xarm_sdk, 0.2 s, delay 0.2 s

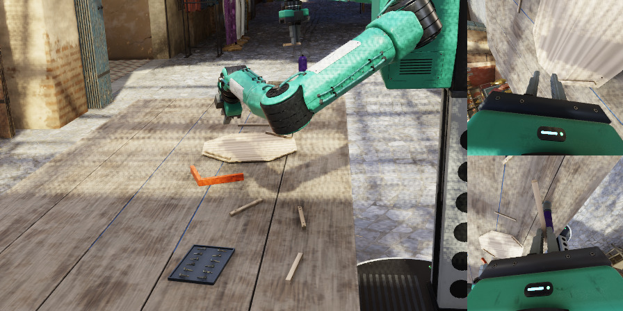R 410 -565 291, -6 13 -99, -80 -60 -2, 9. L 602 -8 132, 30 -64 -71, -30 64 -71, 24. Base. Camera 268 1773 589, 17 -94 -31, -99 -16 -5
right.set_servo_cartesian([410.0, -565.3, 291.1, -178.6, 8.0, -53.2])
right.set_gripper_position(68)
left.set_servo_cartesian([602.0, -8.2, 132.4, -134.9, -0.1, -155.3])
left.set_gripper_position(188)
base.move(0.0, 0.0, 0.0)

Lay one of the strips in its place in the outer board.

right.set_servo_cartesian([452.9, -477.6, 293.6, -181.5, 14.8, -71.5])
right.set_gripper_position(0)
left.set_servo_cartesian([602.0, -8.3, 132.4, -134.9, -0.1, -155.3])
